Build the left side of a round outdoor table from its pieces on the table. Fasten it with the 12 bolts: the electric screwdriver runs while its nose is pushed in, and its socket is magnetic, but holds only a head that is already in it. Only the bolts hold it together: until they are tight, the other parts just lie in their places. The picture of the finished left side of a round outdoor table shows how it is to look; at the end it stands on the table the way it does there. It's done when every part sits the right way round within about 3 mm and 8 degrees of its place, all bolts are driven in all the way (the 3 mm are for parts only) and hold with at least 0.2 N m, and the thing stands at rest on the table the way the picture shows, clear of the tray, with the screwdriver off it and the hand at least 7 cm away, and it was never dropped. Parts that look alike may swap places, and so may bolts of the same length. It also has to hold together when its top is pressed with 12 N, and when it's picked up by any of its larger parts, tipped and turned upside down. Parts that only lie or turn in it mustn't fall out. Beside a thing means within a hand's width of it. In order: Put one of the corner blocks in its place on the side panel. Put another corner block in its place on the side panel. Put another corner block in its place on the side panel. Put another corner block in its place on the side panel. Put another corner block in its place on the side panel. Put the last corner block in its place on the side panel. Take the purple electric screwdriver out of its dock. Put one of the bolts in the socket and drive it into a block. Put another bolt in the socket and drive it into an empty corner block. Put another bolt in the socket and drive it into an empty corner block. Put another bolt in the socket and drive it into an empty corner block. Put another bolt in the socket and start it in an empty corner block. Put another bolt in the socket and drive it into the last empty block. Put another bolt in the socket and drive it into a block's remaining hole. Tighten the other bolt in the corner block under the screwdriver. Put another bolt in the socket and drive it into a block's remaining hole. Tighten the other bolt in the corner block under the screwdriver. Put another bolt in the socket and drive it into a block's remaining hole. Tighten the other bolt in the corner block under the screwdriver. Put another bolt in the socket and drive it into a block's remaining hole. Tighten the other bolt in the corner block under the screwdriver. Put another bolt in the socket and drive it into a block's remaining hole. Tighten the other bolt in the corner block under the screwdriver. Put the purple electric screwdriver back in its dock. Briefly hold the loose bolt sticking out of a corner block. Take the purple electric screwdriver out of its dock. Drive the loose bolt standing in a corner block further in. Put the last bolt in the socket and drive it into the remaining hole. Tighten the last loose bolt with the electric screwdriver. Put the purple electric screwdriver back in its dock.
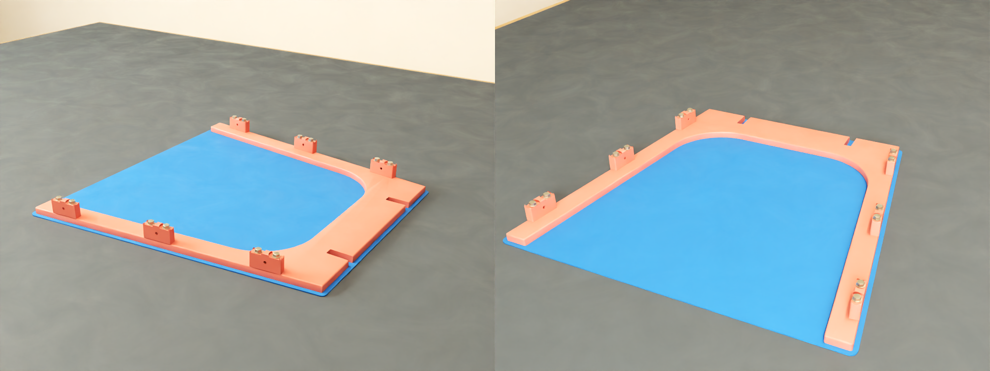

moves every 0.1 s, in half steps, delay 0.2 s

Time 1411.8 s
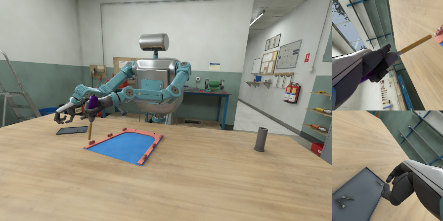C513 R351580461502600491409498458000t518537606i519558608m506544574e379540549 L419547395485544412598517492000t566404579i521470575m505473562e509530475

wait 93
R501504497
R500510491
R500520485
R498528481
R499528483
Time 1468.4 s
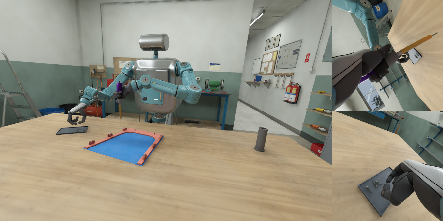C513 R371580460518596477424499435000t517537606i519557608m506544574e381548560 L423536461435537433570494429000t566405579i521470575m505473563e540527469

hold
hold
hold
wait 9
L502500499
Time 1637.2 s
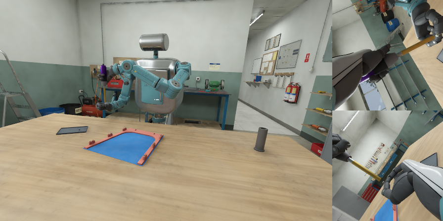C513 R408552474558481420419500441000t518540606i519552608m507545563e403563598 L396513470419537454549499413000t565404579i521470576m505473563e510521470

Rt501506496 L500504500
L500502500
L501502502
hold
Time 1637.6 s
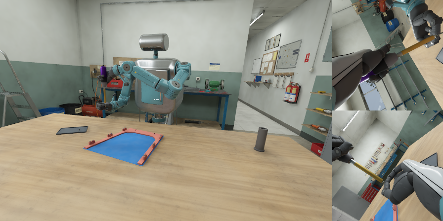C513 R408551474558481420419500441000t518540606i519552608m507545563e403563598 L396514470419537454549499413000t565404579i521470576m505473563e510522471

L500500500
L498500501
hold
L500500500
L500500500
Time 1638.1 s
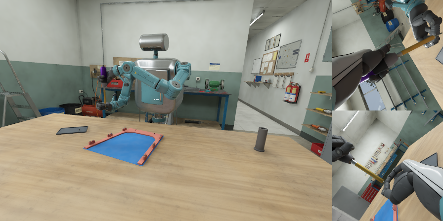C513 R408551474558481420419500441000t518540606i519552608m507545563e403563598 L396514470419537454549499413000t565404579i521470576m505473563e510522471

hold
L498502501
hold
hold
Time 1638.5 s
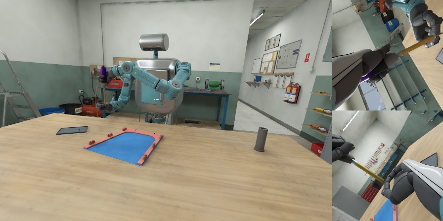C513 R408552474558481420419500441000t518540606i519552608m507545563e403563598 L395515470419537454549499413000t565404579i521470576m505473563e510522471

hold
hold
L500502500
L500498500
hold
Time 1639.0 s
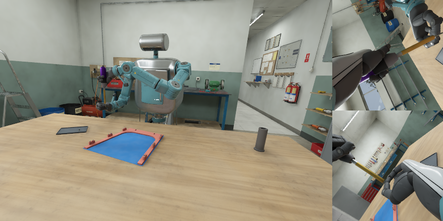C513 R408552474558481420419500441000t518540606i519552608m507545563e403563598 L395515470419537454549499413000t565404579i521470576m505473563e510522471

hold
hold
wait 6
L503498501
L503496501
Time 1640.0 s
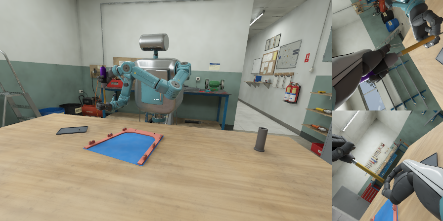C513 R408551474558481421419500441000t518540606i519552608m507545563e403563598 L395515470419537454549499413000t565404579i521470576m505473563e510522471

L502496499
hold
Rt502506496
hold
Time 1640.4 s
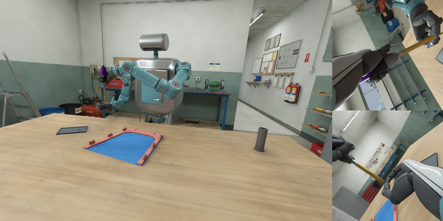C513 R408551474558481421419500441000t518540606i519552608m507545563e403563598 L396514470419537454549499413000t565404579i521470576m505473563e510522471

hold
hold
hold
hold
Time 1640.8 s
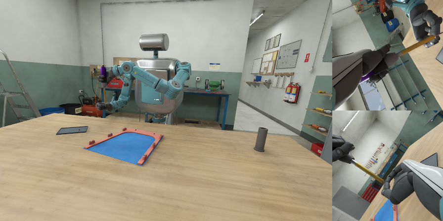C513 R408551474558481420419500441000t518540606i519552608m507545563e403563598 L396514470419537454549499413000t565404579i521470576m505473563e510522471

hold
L502500499499498498500
L504502498499492498500
L504502498500488500500
L503502497502486499500
L505502496502486499500
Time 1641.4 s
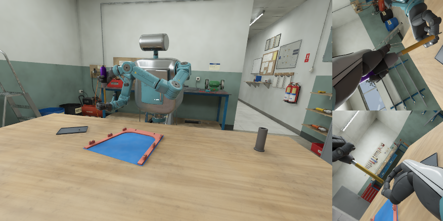C513 R408551474558481420419500441000t518540606i519552608m507545563e403563598 L396515469421536451552499415000t565404579i521470576m505473563e511523471

L505500498500486500500
L504500498499494498500
L498500505501508497500
L494500507502520499500
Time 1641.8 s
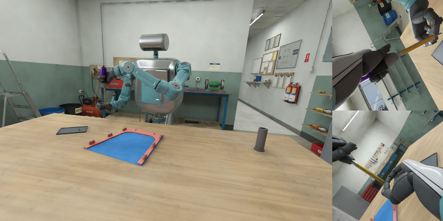C513 R408552474558481421419500441000t518540606i519552608m507545563e403563598 L397515468426536444560499420000t565404579i521470576m505473563e511524472

L494500507500524500500
L498500505500520500500
L500498504502514499500
hold
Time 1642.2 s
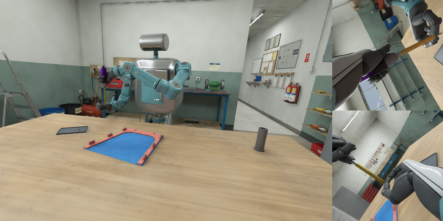C513 R408552474558481420419500441000t518540606i519552608m507545563e403563598 L396515470419536454549499413000t565404579i521470576m505473563e511522470

L502498499500496500500
L501498497500490500500
hold
L500496500
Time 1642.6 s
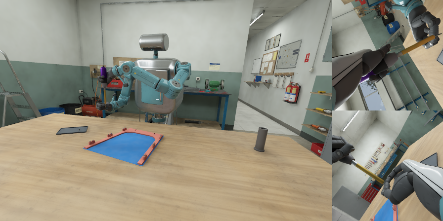C513 R408551474558481420419500441000t518540606i519552608m507545563e403563598 L396515470418536456547499412000t565404579i521470576m505473563e511522470

hold
L501494502
hold
hold
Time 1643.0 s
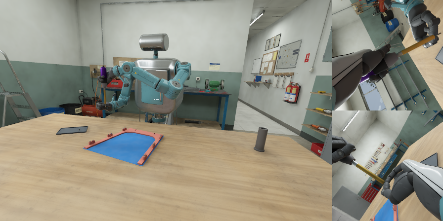C513 R408551474558481421419500441000t519540606i519552608m507545563e403563598 L396515470419536454549499413000t565404579i521470576m505473563e511522470

Rt500506497
hold
hold
hold
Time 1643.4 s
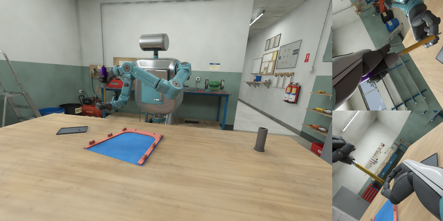C513 R408551474558481420419500441000t519540606i519552608m507545563e403563598 L396515470419536454549499413000t565404579i521470576m505473563e511522470

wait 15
Ri501495497
hold
hold
hold
